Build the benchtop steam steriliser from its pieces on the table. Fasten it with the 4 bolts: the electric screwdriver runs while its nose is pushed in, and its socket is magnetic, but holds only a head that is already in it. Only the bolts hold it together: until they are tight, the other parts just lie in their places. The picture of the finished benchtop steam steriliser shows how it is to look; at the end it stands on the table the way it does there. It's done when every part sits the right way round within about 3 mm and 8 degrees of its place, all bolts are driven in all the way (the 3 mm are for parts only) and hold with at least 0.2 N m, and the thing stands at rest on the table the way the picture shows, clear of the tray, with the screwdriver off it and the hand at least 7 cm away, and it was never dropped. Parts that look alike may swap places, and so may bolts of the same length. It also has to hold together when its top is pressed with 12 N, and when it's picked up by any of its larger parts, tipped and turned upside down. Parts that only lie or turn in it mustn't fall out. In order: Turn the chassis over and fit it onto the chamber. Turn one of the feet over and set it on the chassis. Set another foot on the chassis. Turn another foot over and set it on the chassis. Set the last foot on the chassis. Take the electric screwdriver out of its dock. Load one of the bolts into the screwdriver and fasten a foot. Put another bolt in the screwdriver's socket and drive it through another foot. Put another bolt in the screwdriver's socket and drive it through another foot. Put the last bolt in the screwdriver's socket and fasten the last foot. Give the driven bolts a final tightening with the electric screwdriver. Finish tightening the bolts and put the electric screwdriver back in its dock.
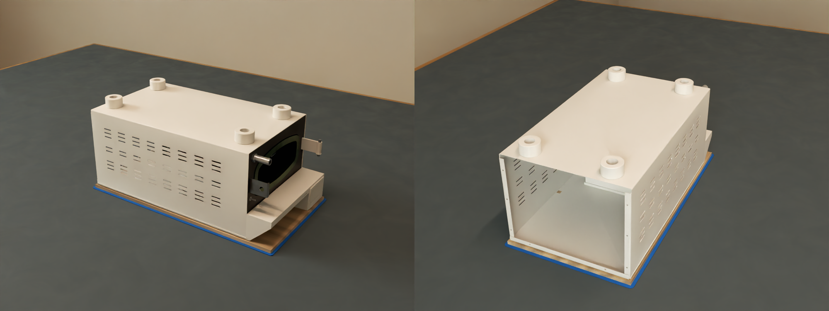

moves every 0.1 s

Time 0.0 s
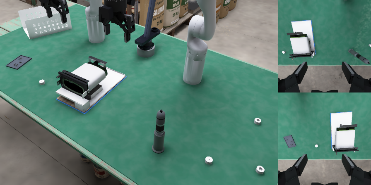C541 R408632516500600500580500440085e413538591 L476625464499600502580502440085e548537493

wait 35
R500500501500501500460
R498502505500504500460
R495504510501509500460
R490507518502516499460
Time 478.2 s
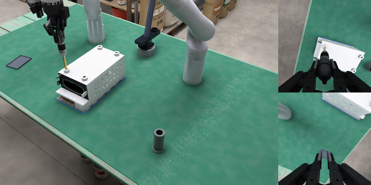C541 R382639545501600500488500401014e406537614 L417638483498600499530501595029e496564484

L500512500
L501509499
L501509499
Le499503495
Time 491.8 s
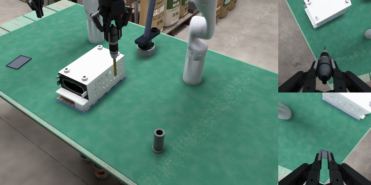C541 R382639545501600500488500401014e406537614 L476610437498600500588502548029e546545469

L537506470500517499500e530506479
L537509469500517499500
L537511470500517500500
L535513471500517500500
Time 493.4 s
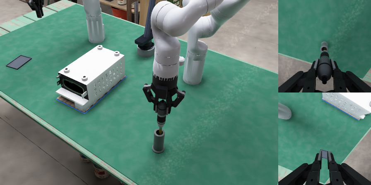C541 R382639545501600500488500401014e406537614 L515659405499600501596501471029e580560445

L499528500
L499521500
L499513500
L500509500
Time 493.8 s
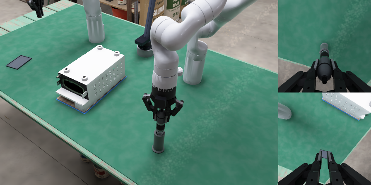C541 R382639545500600500488500401014e406537614 L515670405499600502596502471029e580564442

L500504500
L500502500
hold
hold
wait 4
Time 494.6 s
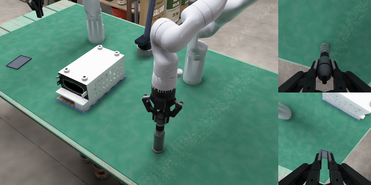C541 R382639545501600500488500401014e406537614 L514671405498600502596502471029e580564441

hold
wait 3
L501500500500500500521
hold
hold
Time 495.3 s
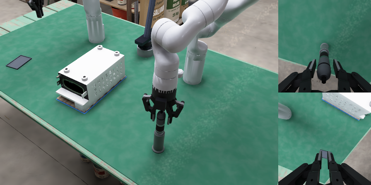C541 R382639545501600500488500401014e406537614 L515671405498600502596502471051e580564441

L499500500
L499498500
L499492500
L499484501
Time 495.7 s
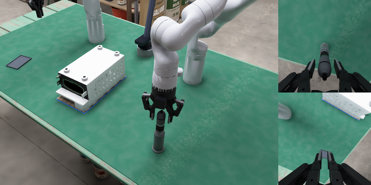C541 R382639545501600500488500401014e406537614 L514669405498600502596502471050e580564441

L500475501e502493508
L500468500
L500463499
L499463500
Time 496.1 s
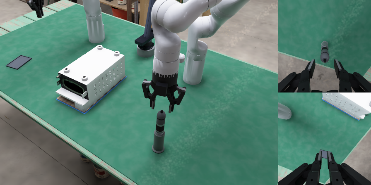C541 R382639545501600500488500401014e406537614 L514655405498600501596502471050e580560446

L500469500
L499477500
L499487500
L499494500
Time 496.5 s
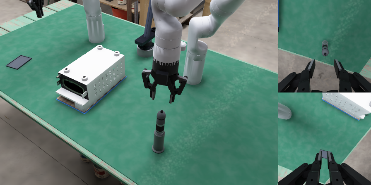C541 R382639545501600500488500401014e406537614 L514646405498600502596502470050e579557449

hold
L500500499
hold
hold
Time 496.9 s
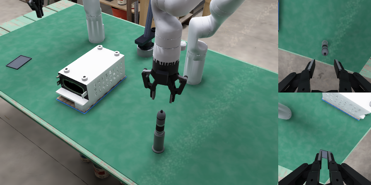C541 R382639545501600500488500401014e406537614 L514646405498600502596502471050e579557449

hold
hold
hold
hold
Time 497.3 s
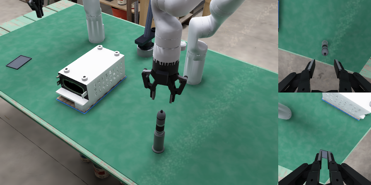C541 R382639545501600500488500401014e406537614 L514646405498600502596502471050e579557449

hold
hold
hold
hold
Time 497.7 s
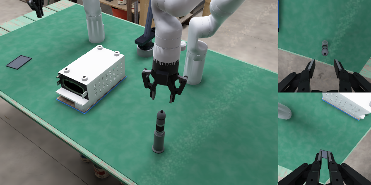C541 R382639545501600500488500401014e406537614 L514646405498600502596502471050e579557449

done
